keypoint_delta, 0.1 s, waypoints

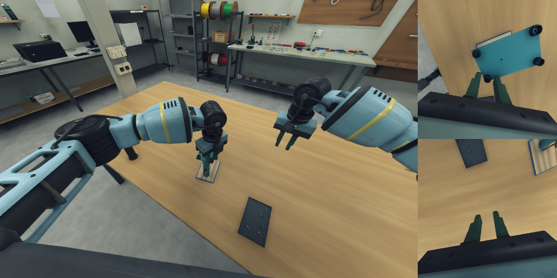R 280 378 366, -1 100 0, -85 -1 53, 26. L 11 446 351, 0 100 0, 79 0 62, 28. Base. Camera 600, 0 69 72, 100 0 0

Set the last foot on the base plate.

R500500500501499501501499500 L499501500497499498505500503 B500500500
